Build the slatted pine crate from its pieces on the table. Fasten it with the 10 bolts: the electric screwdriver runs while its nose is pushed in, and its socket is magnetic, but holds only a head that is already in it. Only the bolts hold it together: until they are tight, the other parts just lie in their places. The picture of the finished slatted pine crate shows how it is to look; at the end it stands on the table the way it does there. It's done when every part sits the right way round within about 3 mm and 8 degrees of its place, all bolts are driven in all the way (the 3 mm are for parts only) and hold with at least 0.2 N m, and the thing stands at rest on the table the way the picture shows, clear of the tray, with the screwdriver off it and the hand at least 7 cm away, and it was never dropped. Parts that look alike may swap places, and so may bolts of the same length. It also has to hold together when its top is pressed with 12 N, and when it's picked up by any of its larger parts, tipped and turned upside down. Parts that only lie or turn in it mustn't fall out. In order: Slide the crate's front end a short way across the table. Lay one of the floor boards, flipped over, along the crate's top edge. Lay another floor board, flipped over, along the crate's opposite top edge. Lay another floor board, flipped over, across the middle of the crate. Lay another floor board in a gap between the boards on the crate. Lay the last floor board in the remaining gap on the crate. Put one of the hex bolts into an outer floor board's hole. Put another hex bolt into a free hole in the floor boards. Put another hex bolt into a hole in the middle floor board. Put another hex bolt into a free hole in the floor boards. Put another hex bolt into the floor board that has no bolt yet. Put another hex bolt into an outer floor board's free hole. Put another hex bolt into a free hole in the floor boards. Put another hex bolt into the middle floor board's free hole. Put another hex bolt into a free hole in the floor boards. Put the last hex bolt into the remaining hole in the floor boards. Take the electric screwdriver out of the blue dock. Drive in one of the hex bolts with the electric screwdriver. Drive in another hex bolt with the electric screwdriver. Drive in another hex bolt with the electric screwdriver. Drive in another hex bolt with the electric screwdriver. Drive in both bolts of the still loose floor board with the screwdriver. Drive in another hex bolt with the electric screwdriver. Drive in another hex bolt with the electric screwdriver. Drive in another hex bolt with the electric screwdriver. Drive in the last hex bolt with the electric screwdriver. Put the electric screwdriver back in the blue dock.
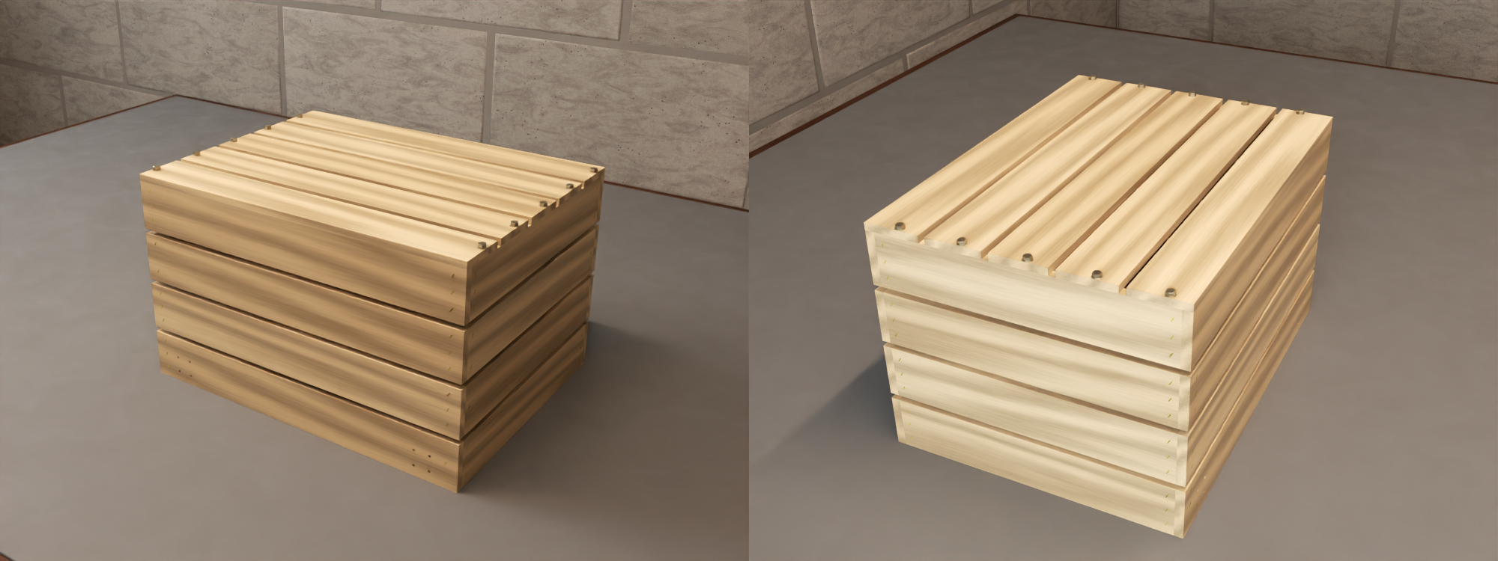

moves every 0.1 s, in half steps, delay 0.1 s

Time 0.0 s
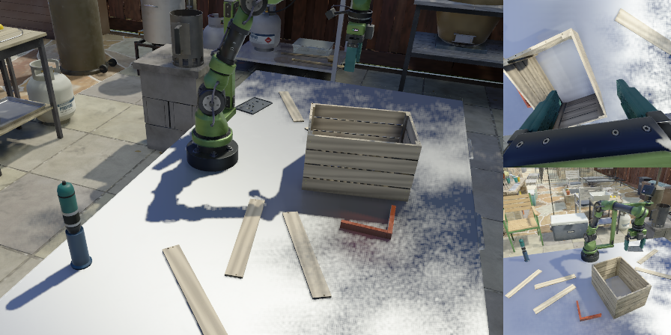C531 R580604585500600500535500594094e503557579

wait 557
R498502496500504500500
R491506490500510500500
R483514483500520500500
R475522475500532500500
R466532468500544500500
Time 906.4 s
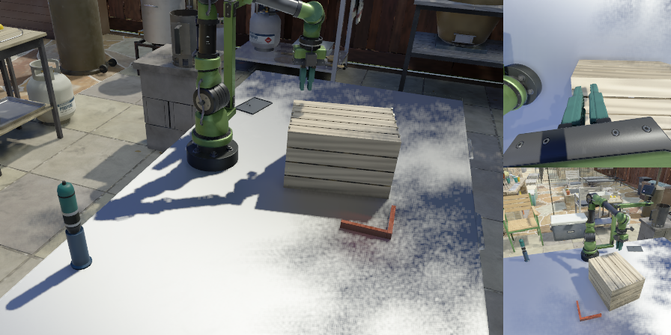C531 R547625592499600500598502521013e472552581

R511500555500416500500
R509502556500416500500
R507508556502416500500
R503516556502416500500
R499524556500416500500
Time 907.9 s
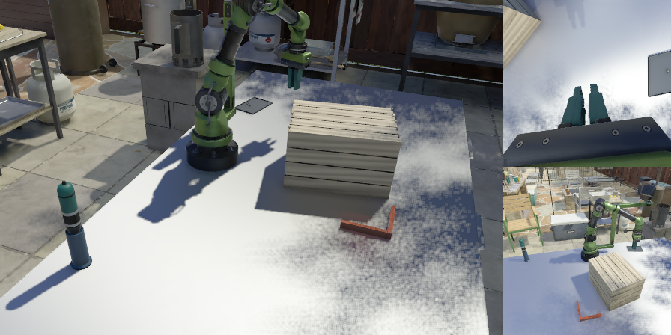C531 R541644639501600499414501551013e503557579

R475530557500416500500
R471532558502416500500
R467536560502416500500
R465536560500416500500e550534531
R463532560500416500500
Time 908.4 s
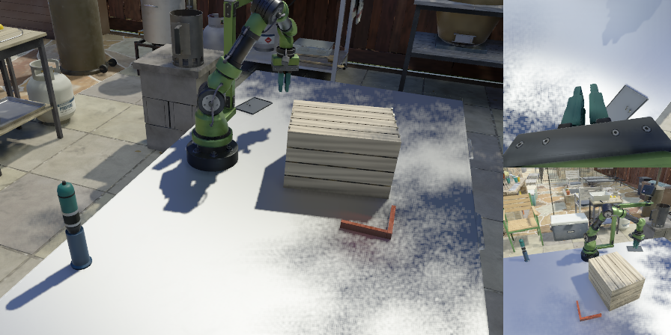C531 R533654655501600500403501474013e516565586

R459530556500416500500
R455530555502416500500
R453528553502416500500
R449528553500416500500
R447532551500416500500
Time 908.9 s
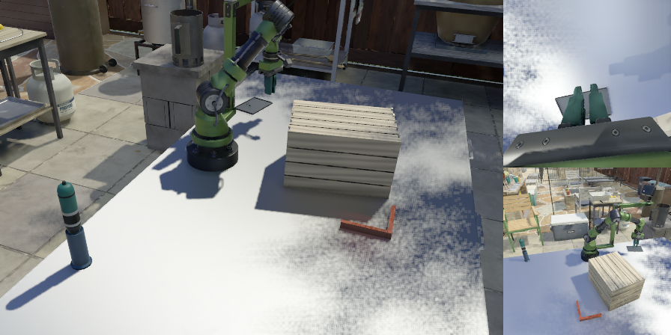C531 R520662670501600501451501413013e523573598

R445534549502416500500e517538549
R445532547502416500500
R446530543500420500500
R452532535500430500500
R459532526502444500500
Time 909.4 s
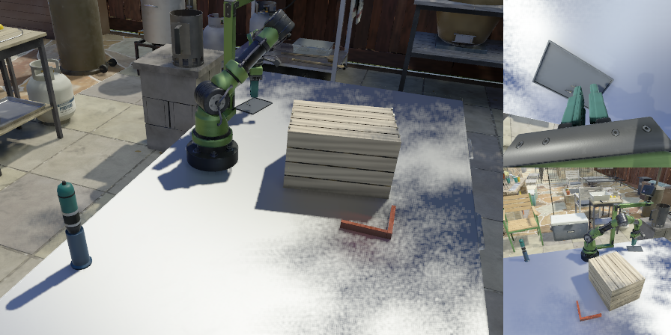C531 R505671682500600501524501403013e524583612

R473532520502460500500
R485528513500476500500
R494522506
R500514502
R500506500
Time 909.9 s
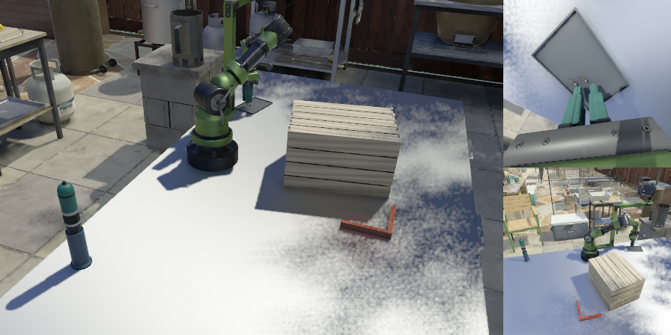C531 R501678685500600501543501410013e524587617

hold
hold
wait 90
R500502500500496500500
R502502500500488500500
R504504500500480500500
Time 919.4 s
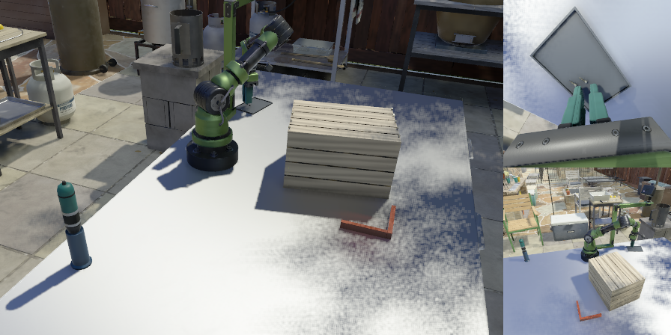C531 R501678684500600501545501411013e524587617

R504504500500472500500
R504504498500466500500e510512497
R504504498500466500500
R504506498500466500500
R502506500498466500500
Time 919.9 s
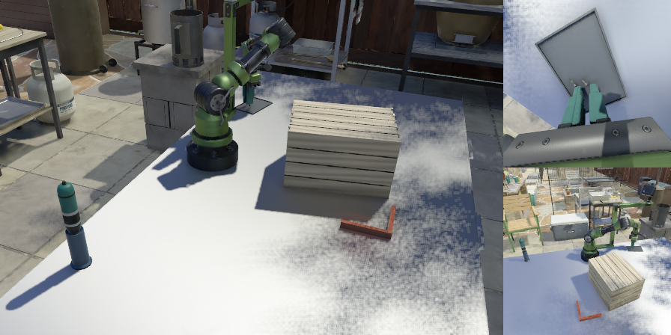C531 R502679684500600501568501427013e526589617

R502504500498466500500
R504504498500466500500
R504504498500466500500
R502506498500466500500
R502508500500470500500
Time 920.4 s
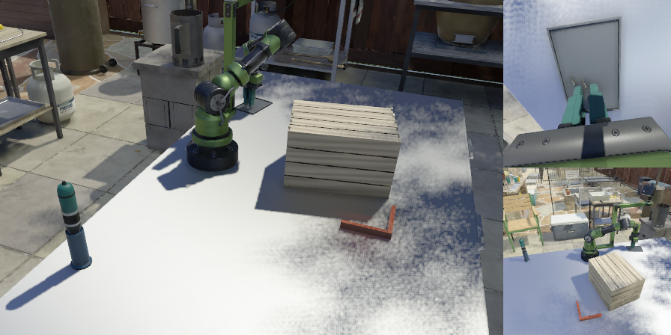C531 R503681684499600500589501455013e527590617

R502510500500478500500
R502512500500488500500
R500512500
hold
R500504500
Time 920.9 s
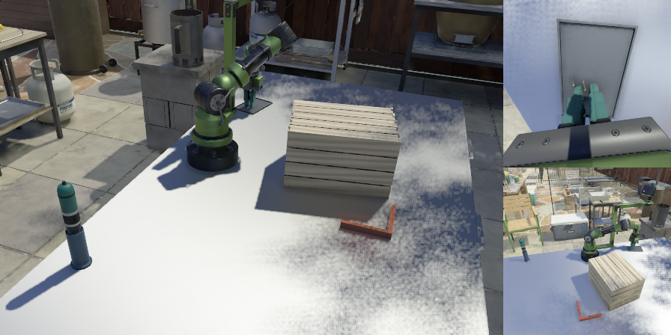C531 R504683684500600500594500465013e528592617

R500504500500500500487
hold
hold
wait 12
R498500500
R498496500
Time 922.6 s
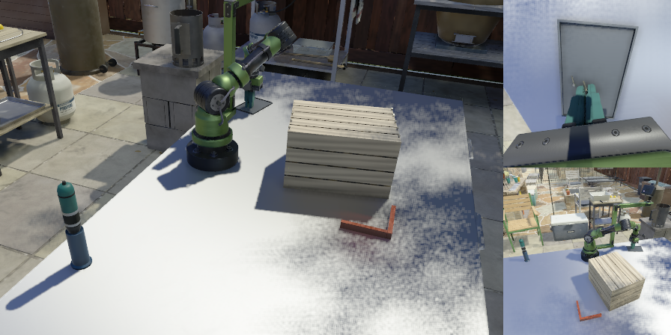C531 R503683684500600500594500465006e527592617

R500490500
R500484500
R500480500
R500476500
R502478500500502500500
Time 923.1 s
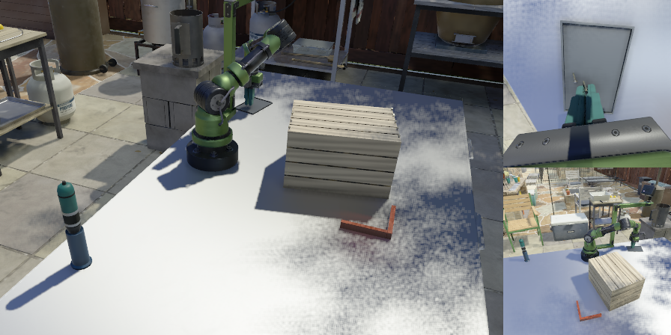C531 R503678684500600500594500465006e527589616

R508482502500508500500
R522480499500518500500e505496488
R538474496500530500500
R554470493500544500500
R563468488498554500500
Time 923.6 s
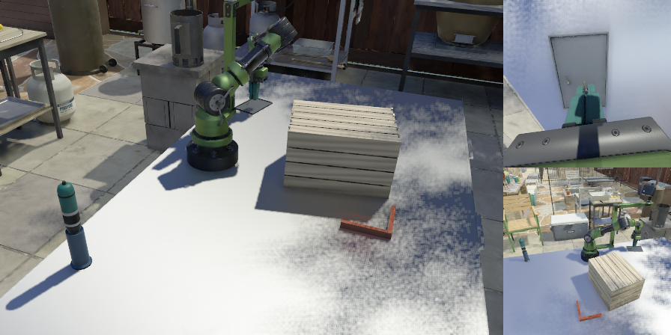C531 R511672683500600500584500445006e528587612

R573470484498560500500
R579470482500562500500
R577472480500562500500
R575472476500562500500e508492471
R575472474500562498500
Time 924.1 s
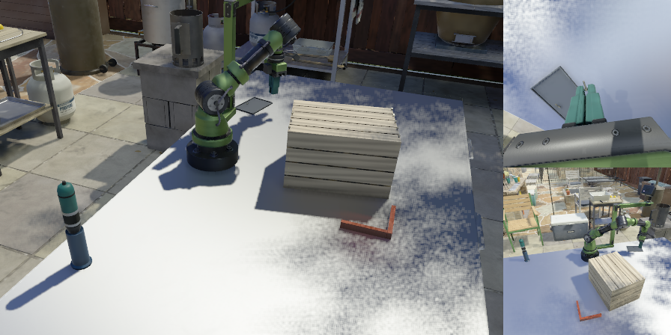C531 R532664678499600500540500408006e529583604

R573472474500562498500
R572474468500562500500
R572474462500562500500
R568474456500562500500
R565474450498562500500
